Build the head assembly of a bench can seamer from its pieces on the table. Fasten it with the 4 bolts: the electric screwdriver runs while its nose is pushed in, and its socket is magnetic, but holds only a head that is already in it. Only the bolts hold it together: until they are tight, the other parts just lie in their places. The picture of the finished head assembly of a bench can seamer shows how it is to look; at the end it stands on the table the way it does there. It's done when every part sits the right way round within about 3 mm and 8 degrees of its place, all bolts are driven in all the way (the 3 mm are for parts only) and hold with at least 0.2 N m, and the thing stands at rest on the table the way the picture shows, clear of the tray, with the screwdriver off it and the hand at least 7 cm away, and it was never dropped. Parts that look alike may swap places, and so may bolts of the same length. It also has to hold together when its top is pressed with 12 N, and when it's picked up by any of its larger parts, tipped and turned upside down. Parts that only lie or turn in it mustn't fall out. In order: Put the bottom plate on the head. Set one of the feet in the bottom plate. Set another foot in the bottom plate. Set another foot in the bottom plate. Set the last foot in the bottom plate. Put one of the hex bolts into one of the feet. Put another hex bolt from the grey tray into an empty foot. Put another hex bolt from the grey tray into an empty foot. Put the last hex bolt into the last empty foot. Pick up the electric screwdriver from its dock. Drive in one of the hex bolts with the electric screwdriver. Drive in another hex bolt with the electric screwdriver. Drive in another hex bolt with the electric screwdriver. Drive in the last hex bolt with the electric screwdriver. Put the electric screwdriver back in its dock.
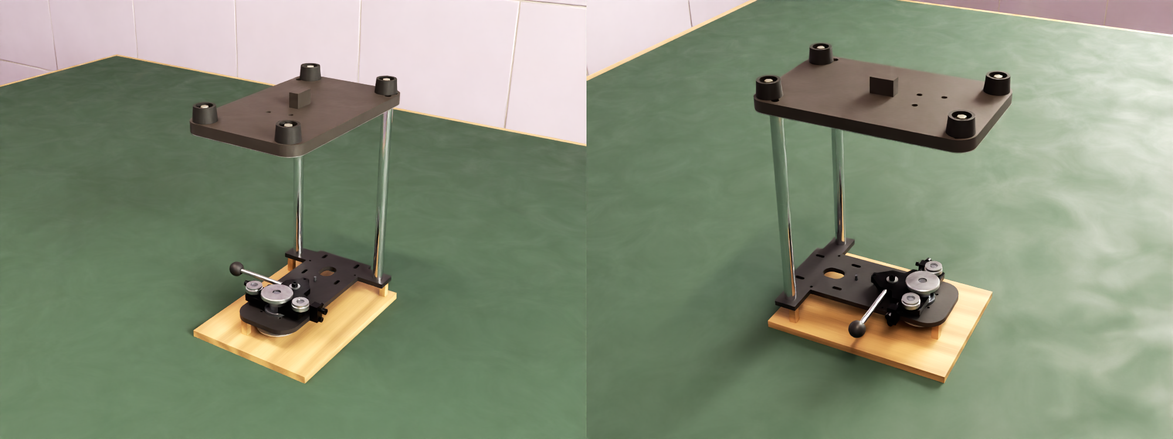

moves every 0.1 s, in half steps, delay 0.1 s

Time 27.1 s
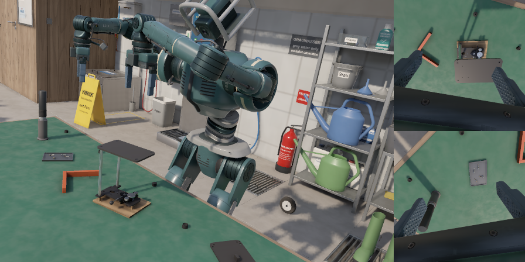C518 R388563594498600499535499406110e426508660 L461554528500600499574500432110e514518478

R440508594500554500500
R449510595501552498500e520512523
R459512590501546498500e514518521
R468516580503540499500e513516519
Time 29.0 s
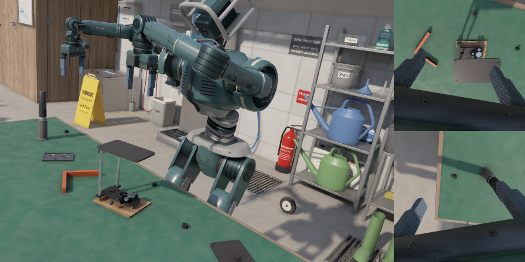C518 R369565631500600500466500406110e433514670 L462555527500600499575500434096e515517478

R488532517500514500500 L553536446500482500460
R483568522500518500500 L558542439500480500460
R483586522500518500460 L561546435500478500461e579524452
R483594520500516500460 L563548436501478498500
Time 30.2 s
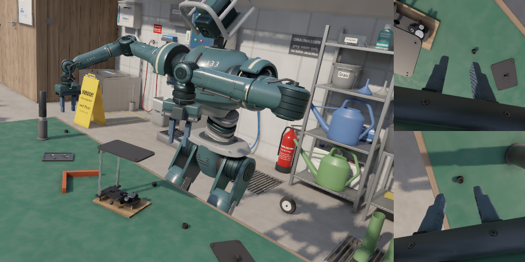C518 R359617643501600500437500422040e424528665 L501584487500600499597500475035e568533457

R494564511501508503500 L561548434500476500500
R496550505502506501500 L561544435500476500500
R497536501 L563546436498478499500
R503528499 L564548437499478497500e571508527
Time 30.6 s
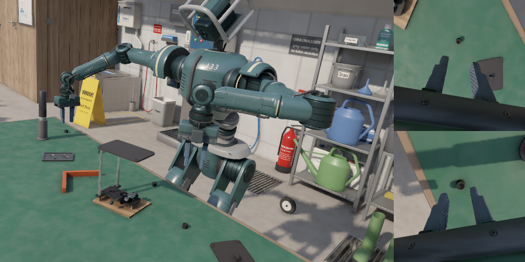C518 R358630644500600500433500426034e421538663 L515594473500600500600500492035e587538461

R502520501 L567544435501478498500
R500512500 L566544433500478500500
L566548433500478500500
L564548432498478499500
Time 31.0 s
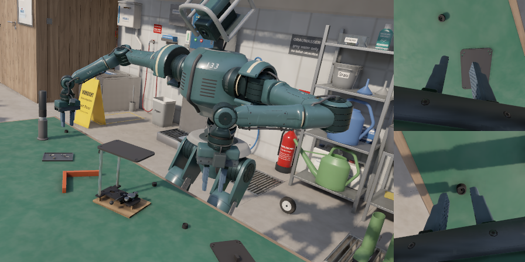C518 R358634644500600500433500426034e420540662 L529604459500600500600500509035e602540467

L563550434498478499500
L560550437500478500500
L556552438500478500500e515498511
L544552449498482499500
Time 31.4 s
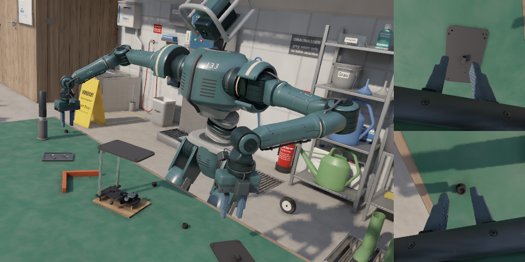C518 R358634644500600500433500426034e420540662 L543615445500600500597500525035e609541472

L531550464498486499500
L516544482
L506536494500496500500
L502528501
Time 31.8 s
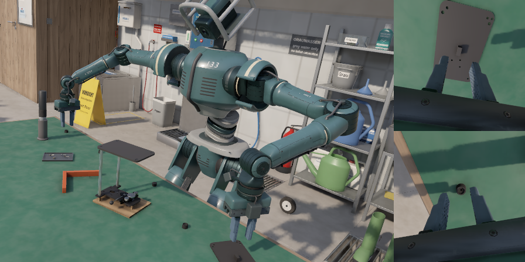C518 R358634644500600500433500426034e420540662 L549626438501600500594499533035e609542472

L502520501
L499512502
L499504502
hold
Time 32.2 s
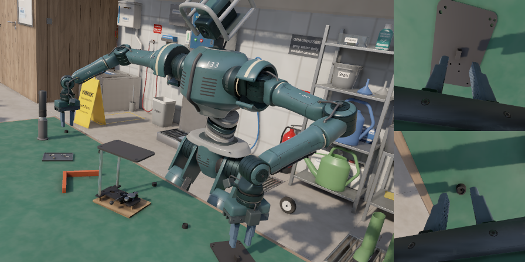C518 R358634644500600500433500426034e420540662 L549629438501600500594499534035e608543471

hold
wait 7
L500504500500498500496
L498512499
L499520497497500501500
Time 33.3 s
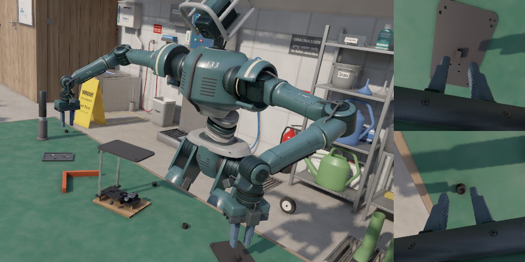C518 R358634644500600500433500426034e420540662 L549630438501600500594499535031e608543471

L499526497
L501528498500500500500
L500528500
L499524502
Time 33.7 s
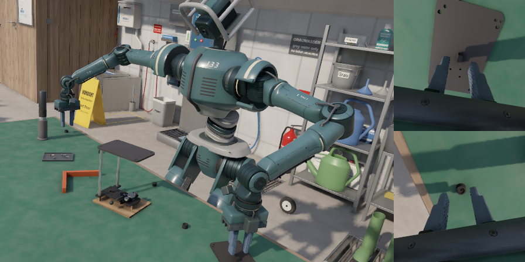C518 R358634644500600500433500426034e420540662 L549635438500600499594500535031e607544470

L499518502
L500514500
L500510500
L500506500
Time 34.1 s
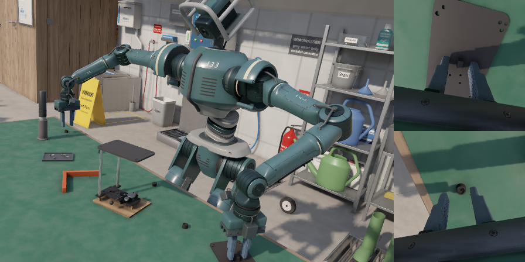C518 R358634644500600500433500426034e420540662 L549639438500600499594500535031e605546469

L500504500
L500504500
hold
hold
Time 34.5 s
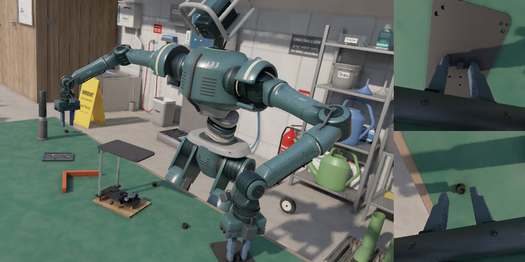C518 R358634644500600500433500426034e420540662 L548640438500600499594500535031e605546469

L500500500500500500470
hold
hold
hold
hold
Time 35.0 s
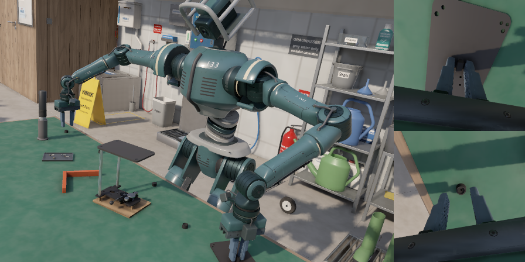C518 R358634644500600500433500426034e420540662 L548640438500600499594500535012e605546469

hold
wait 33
L500498500
L500492500
L500480500
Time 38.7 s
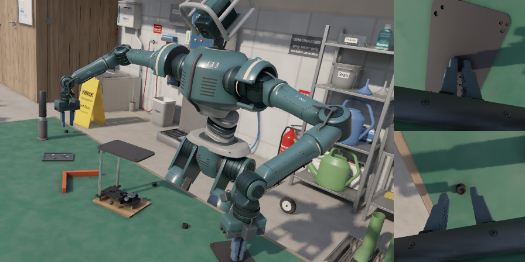C518 R358634644500600500433500426034e420540662 L548640438500600499594500535008e605546469

L500464500500498500500
L497448501500496500500
L488432505500494500500
L475422511500492500500
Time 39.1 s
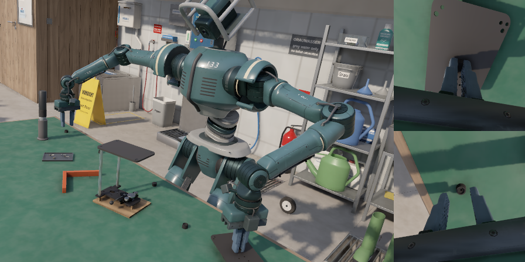C518 R358634644500600500433500426034e420540662 L548632438500600499593500537008e607544471

L463418516500490500500
L453418521500488500500
L446420523500486500500
L444424524500486500500e474486483
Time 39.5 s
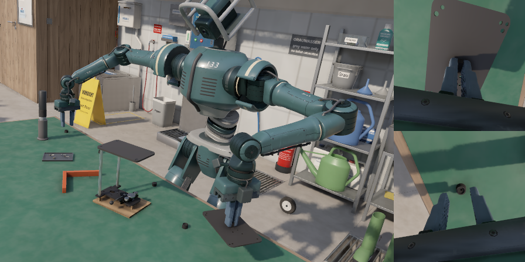C518 R358634644500600500433500426034e420540662 L540614442500600499590500544008e608542471

L444426524500486500500
L443428526500486500500
L443430526500486500500
L443430526500486500500
